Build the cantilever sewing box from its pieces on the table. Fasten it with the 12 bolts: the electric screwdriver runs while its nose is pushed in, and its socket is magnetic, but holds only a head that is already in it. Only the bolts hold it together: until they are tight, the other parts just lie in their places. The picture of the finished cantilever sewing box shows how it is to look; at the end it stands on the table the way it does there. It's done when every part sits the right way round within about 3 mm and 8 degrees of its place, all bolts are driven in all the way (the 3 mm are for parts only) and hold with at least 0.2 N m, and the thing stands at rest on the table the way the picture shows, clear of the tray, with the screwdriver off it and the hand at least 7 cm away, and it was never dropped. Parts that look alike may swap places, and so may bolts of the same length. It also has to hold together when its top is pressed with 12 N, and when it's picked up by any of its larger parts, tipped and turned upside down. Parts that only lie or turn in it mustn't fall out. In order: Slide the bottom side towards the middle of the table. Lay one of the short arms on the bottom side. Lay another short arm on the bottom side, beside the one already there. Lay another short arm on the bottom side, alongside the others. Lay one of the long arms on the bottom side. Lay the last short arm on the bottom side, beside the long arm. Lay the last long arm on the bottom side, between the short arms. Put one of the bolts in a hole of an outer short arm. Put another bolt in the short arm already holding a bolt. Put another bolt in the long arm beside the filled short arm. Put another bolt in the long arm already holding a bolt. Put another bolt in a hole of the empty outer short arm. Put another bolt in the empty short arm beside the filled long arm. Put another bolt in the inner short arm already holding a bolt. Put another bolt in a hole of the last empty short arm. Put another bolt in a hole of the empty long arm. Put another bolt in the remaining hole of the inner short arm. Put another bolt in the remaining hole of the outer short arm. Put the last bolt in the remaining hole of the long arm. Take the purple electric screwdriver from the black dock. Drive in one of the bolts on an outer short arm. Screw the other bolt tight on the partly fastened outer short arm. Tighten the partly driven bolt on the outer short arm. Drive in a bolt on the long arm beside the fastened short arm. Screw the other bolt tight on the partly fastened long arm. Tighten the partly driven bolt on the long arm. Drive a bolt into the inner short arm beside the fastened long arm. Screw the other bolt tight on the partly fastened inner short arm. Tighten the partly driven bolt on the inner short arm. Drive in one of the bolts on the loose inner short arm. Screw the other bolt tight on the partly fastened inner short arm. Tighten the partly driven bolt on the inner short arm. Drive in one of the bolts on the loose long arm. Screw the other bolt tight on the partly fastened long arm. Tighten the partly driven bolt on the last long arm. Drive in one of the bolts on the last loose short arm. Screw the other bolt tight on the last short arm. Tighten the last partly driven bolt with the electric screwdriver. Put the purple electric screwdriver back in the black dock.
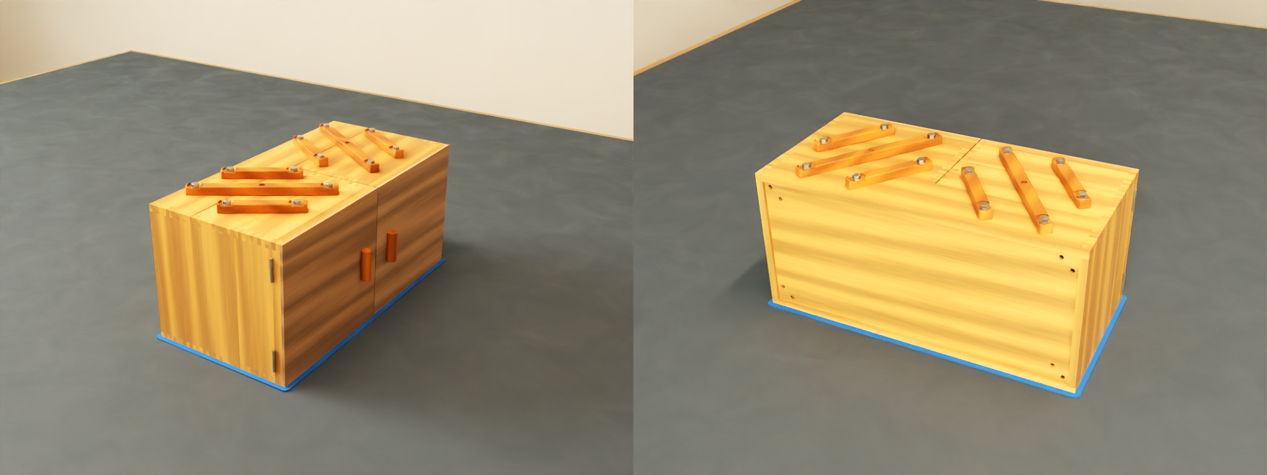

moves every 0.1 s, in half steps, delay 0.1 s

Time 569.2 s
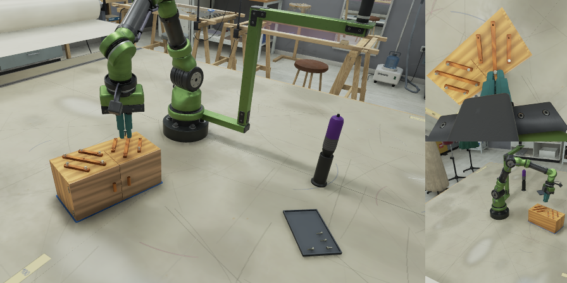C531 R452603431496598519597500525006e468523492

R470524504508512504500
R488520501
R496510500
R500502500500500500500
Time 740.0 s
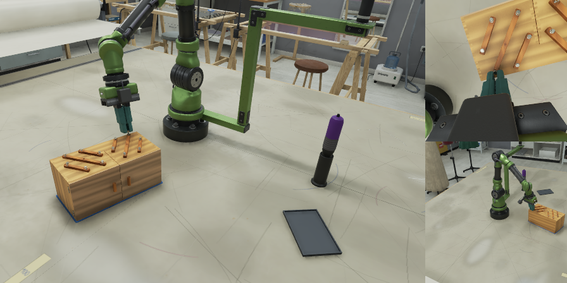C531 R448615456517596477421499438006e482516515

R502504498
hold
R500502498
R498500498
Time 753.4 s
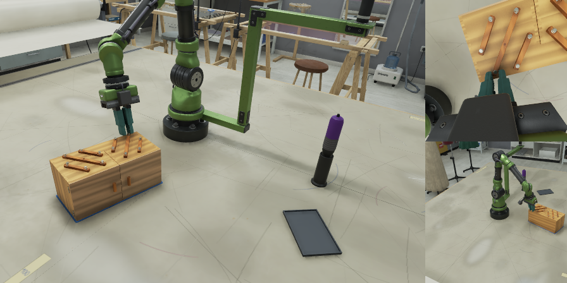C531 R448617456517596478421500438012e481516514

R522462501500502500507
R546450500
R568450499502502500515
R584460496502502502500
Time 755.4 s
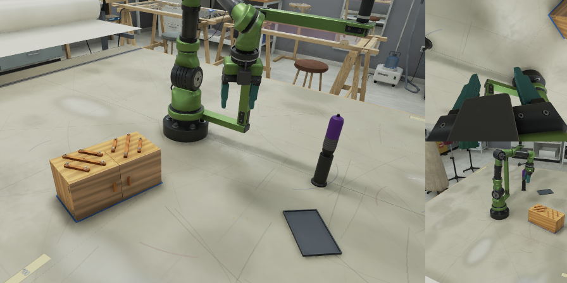C531 R528589455499599516400500496065e490516513

R582488502520528497500
R584490504520528497500
R582490504520530497503
R582488502520530495500
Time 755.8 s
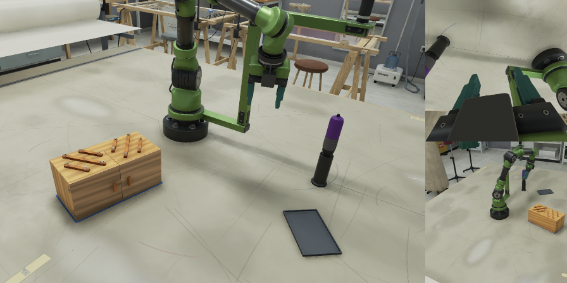C531 R545587456505595530401500516065e486520493

R584484500520528493504
R586484500518528493500
R584486500518528491500
R584486498517528489500
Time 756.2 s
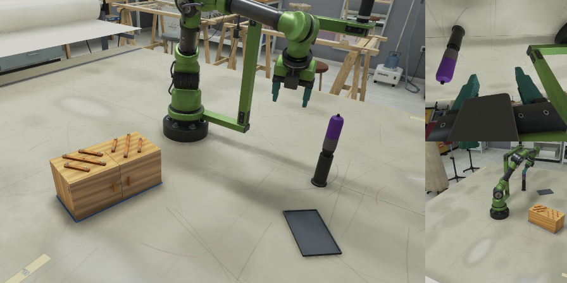C531 R563584456516590542407500536069e492527480

R586486496517528489500
R590486493517530489500
R590486491515528489500
R586488494513526487500e531528474
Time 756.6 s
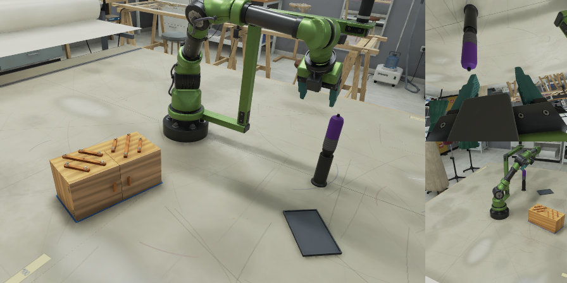C531 R582581455531582548416499555069e499533473

R576488496511524487500
R558488495509520490500
R538490494506514492500
R518494497
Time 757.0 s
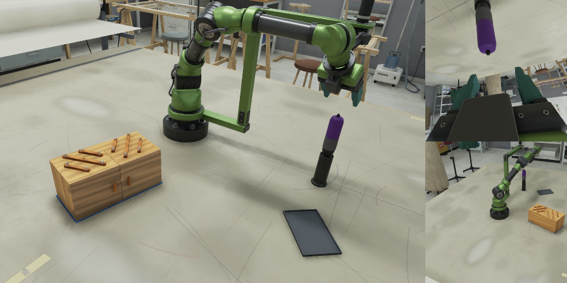C531 R596579454544575549426499567069e506538469

hold
hold
hold
hold
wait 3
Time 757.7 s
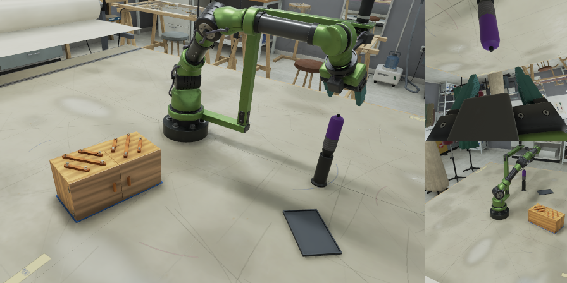C531 R597578454546574549427500568069e506538469

R502506500500500500493
R502522500
R502540502502500500486
R502556502
R502564502500502500497
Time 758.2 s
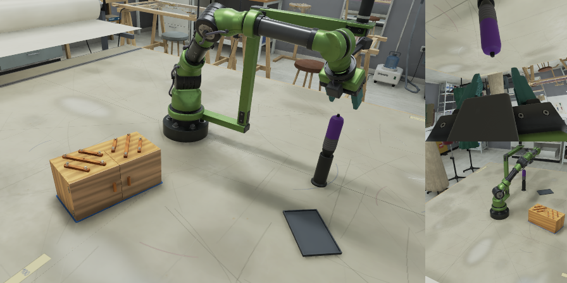C531 R598582454546574549427500568055e506539468

R502564502
R500558502
R500550500
R500542498500500500496
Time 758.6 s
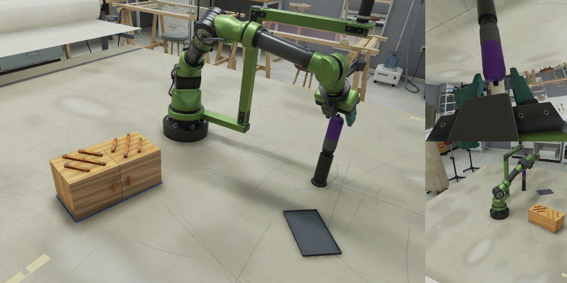C531 R598596455546574549427500569052e505541465

R498532500
R498522502
hold
hold
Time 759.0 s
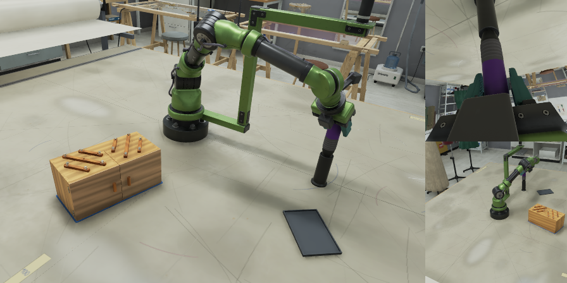C531 R598603455546574549427500569048e505543464

R500498498500500500460
R500500500500500500460
R500500500500500500490
R500500500500500500490
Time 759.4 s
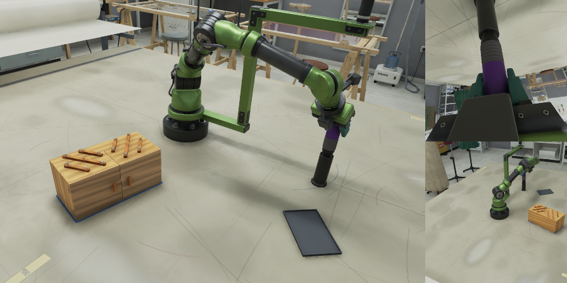C531 R598603455546574549427500569041e505543464

R500500500500500500490
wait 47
R500496500
R502484500
R502464500
R500442500e497488510
R498428500
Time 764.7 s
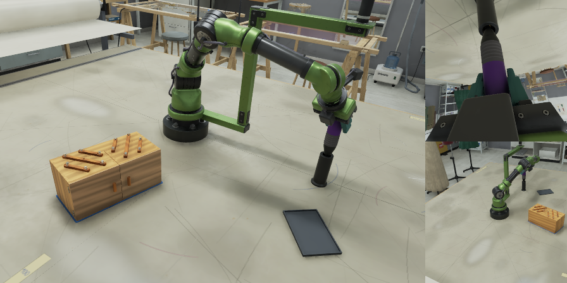C531 R598599455546574549427500569041e505542464

R500424498
R502426500
R502430500
R502446502
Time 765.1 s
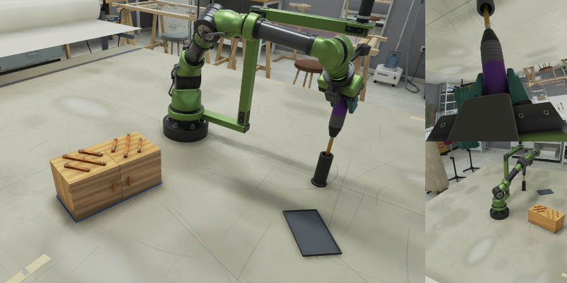C531 R598583455546574549427500569041e505539467

R502474500
hold
hold
hold
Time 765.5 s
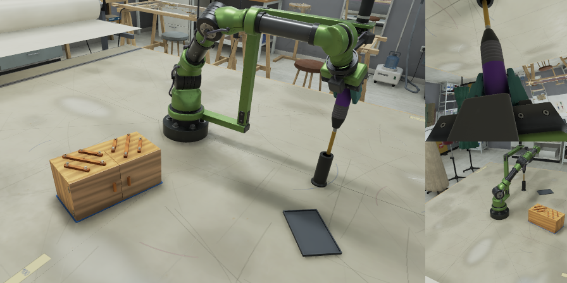C531 R599578455546574549427500569041e507538469

R498498500
hold
hold
hold
hold
R500498500
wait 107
R498496496
R491492488
R483488479
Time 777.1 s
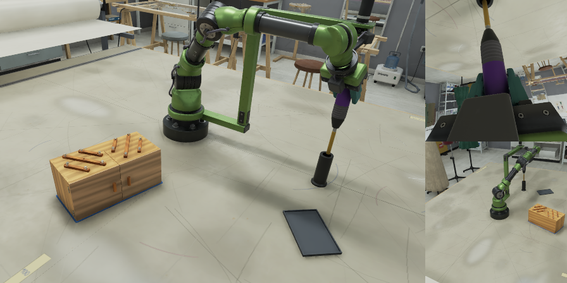C531 R598578455546574549427500569041e506538469

R479486473
R478486469
R476484469
R469490474500502500500
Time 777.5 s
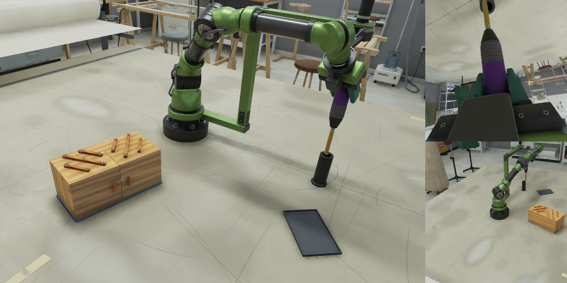C531 R594575450546574549427500569041e505539468

R451506480500508500500
R435518489500512500500
R424526498500516500500
R422528506500518502500e428458542
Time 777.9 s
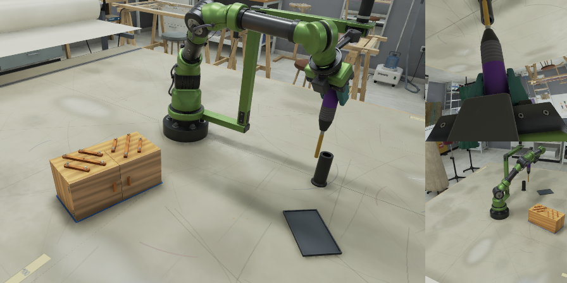C531 R585576445549574546431501572041e497535469

R422530510500518502500
R424534510500518502500
R428544508500516500500
R440556507500514500500
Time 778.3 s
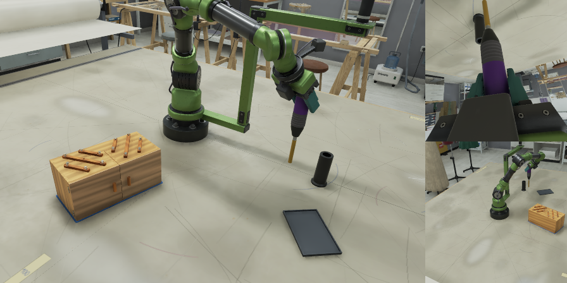C531 R568583447555574539442501581041e484527480

R456568504500510502500
R470570502500506502500
R484556499
R492536498
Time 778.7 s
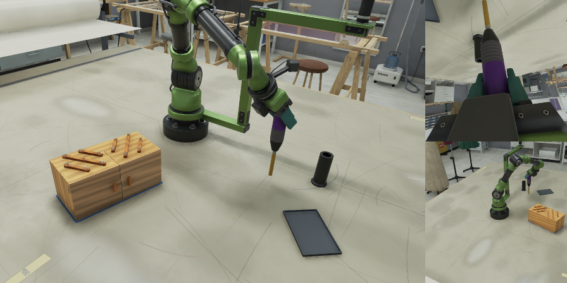C531 R558597448558574534449501586041e479525483

R496520500
R498510498
R500506498
R500506498
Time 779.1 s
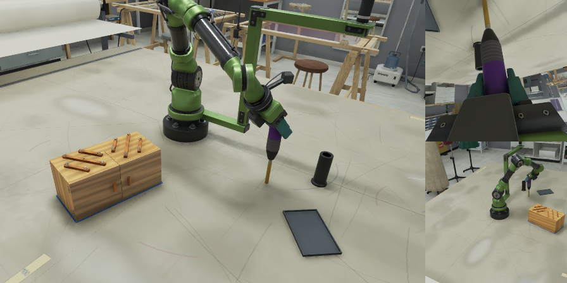C531 R557603448558574534449500586041e478527481

hold
R500502500
hold
hold
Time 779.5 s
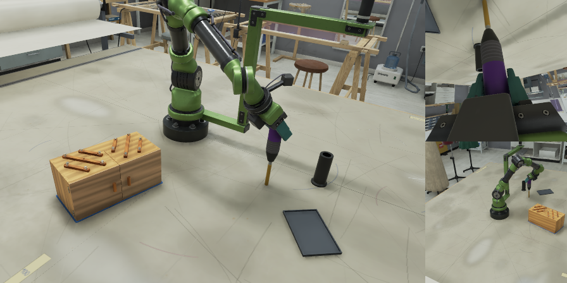C531 R557604447558574534449500586041e478527480

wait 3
R498498498500502500509
hold
R500498500500500500500
hold
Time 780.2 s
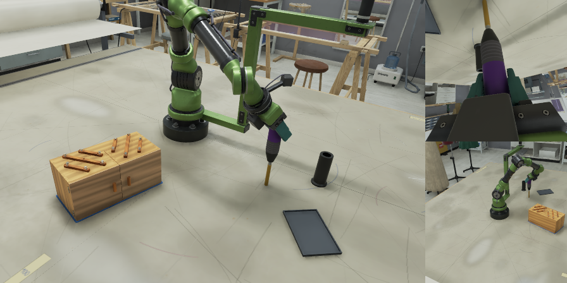C531 R557605447558574534449500586041e478527480

R500498500
R496500498496500506500
R494502496491500514500
R494502496487500521500
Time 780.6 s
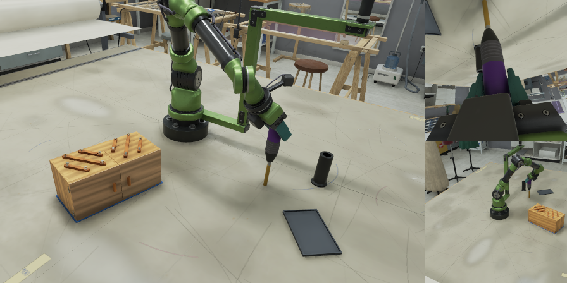C531 R557605447556576533449500586041e479527481

R496502496487500523500
R494502496487500523500
R494504496487500523500
R494504496485500523500
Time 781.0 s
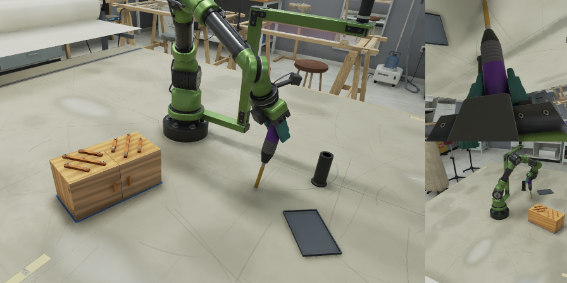C531 R556606447542587525449500586041e484524485

R494502496485500521500
R492500496487500521500
R492502496487500523500
R494502494487500523500
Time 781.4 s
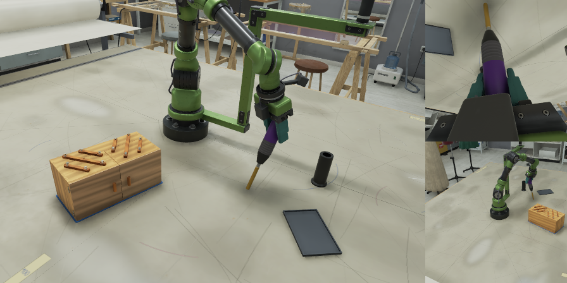C531 R554607446527595516449500586040e488522488

R494506494487500523497
R494506496487500523496
R502498502502500496509
hold
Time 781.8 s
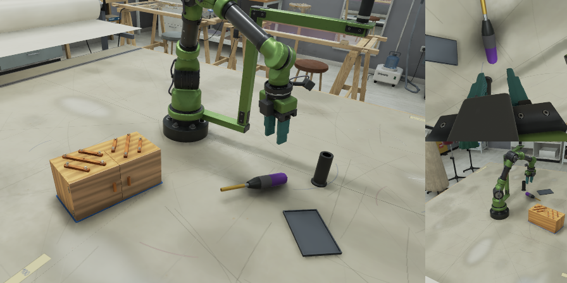C531 R553607445513599508449500586040e492522489

R500498500506500492497
hold
hold
R500500500500500500497
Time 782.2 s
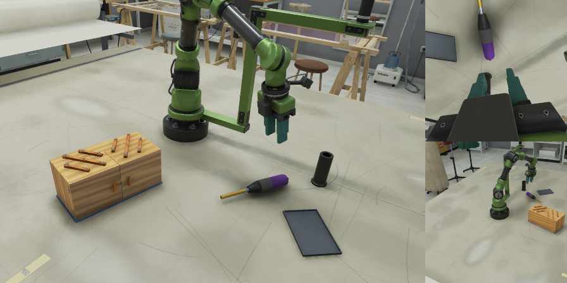C531 R554607445519598511449500586039e491522489

hold
R500502498496500506500
R498504498493500512500
R496504498489502517497
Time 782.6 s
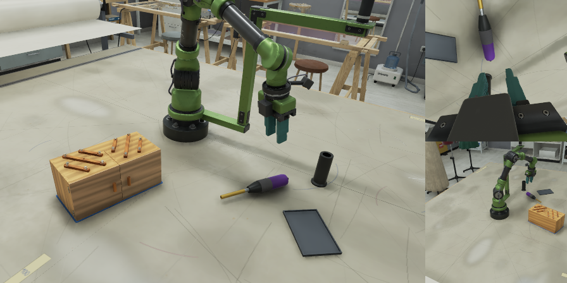C531 R553607445516598509449500586036e491522489

R496504496489502519500
R496508496489500519500
R496510496491500516496
R496506498494500508509
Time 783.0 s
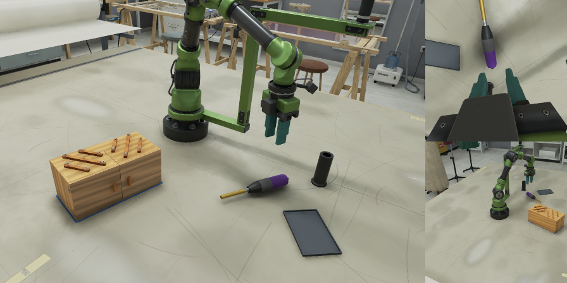C531 R553609444503600501449500586036e495522490

R500502500498500502500
R500500500
hold
hold
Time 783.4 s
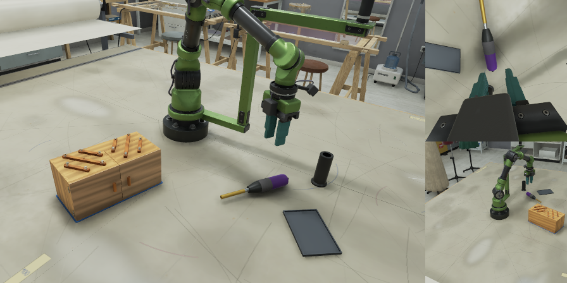C531 R552609444501600500450500586035e496522489

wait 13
R502500502
R504500504
R506500506
R508500506
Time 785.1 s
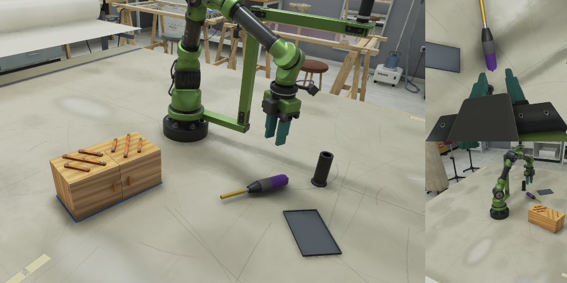C531 R553609445501600500450500586035e496522490

R506500504
R504500502
hold
hold
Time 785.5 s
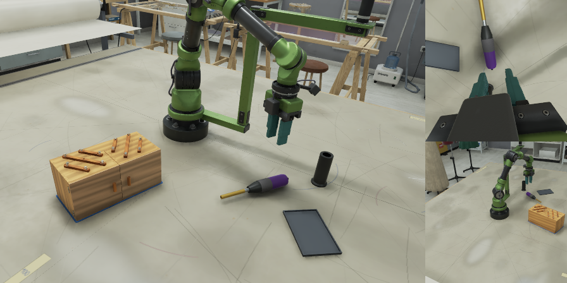C531 R554609445501600500450500586035e496523489

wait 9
R502500502
R506502506
R510502507
R510502505
R510500505
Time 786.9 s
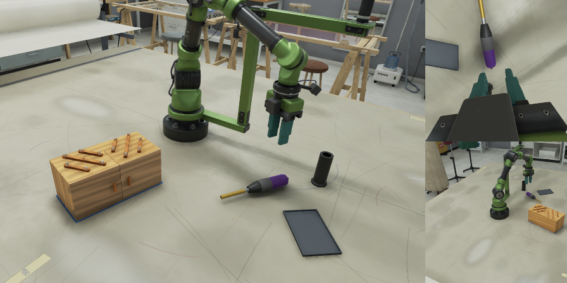C531 R555609446501600500450500586035e497523489

R510498505
R510498505
R510500505
R510502505
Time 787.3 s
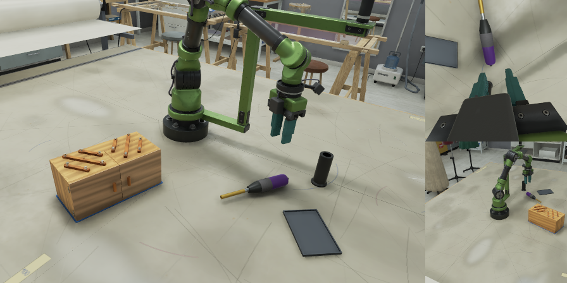C531 R557609448501600500450500586035e498523489

R510502503
R510500503
R508500504
R508500506
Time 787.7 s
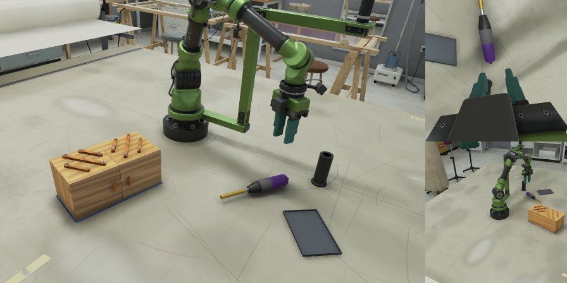C531 R559609448501600500450500586035e499523488

R508500506
R508500506
R508500506
R506500506
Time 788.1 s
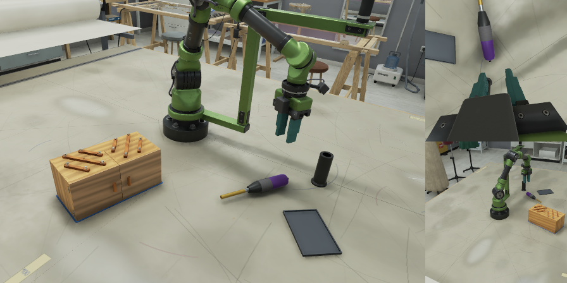C531 R561609450501600500450500586035e500524488

hold
hold
hold
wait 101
R500500498500496500500
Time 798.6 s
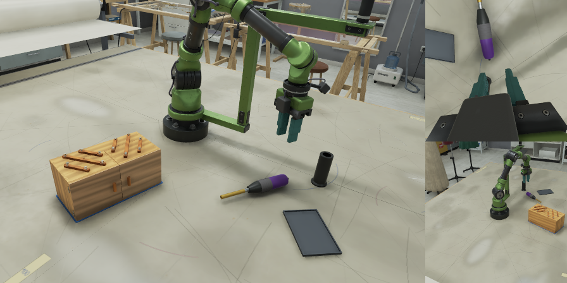C531 R562609450501600500450500586035e500524488

R498502496500486500500
R496506496500472500503
R494508494500456500500
R492508492500444500506
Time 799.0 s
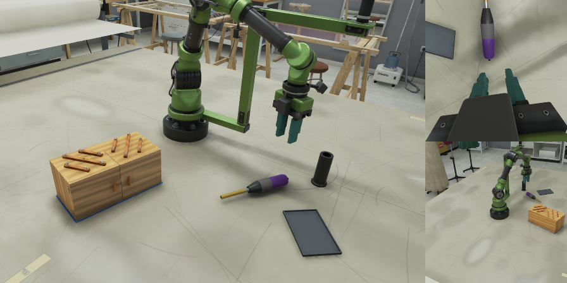C531 R561610450501600500438500578035e500524488

R492508492500438500500
R492508490500436500500
R492506490500436500503
R489506489500436500505e487508481
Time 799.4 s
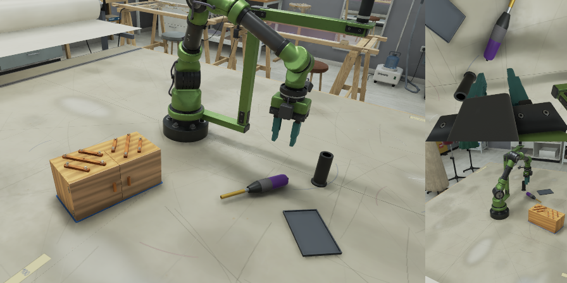C531 R560612448501600500409501542044e498525485

R490508491500436500500
R490510491500436500503
R492508490500436500500
R490508491500438500503
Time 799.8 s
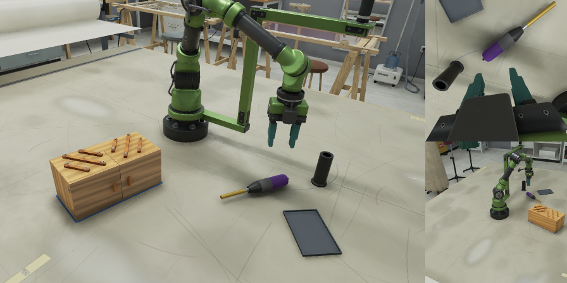C531 R557614446501600500400501496049e495526482

R492508492500438500500
R490508493500436500503
R490508491500436500500
R489510489498436500500
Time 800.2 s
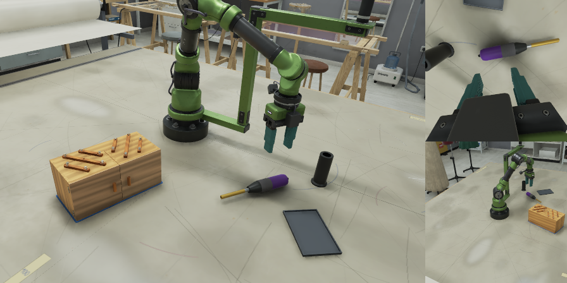C531 R555615444501600501413501451055e493527479

R492510490498436500500e485512481
R490508491500436500505
R490506491500438500500
R492508490500438500503
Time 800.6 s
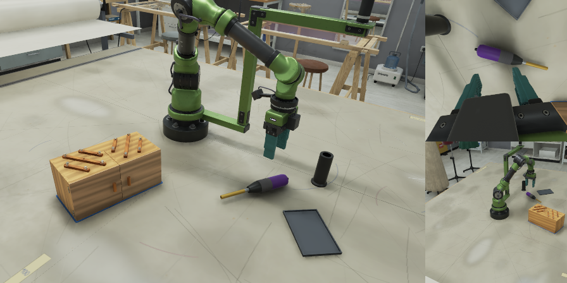C531 R553617442501600500444501417060e490530476

R492508490500436502500
R492508490500436502503
R491508488500436500500
R492510490500436500500
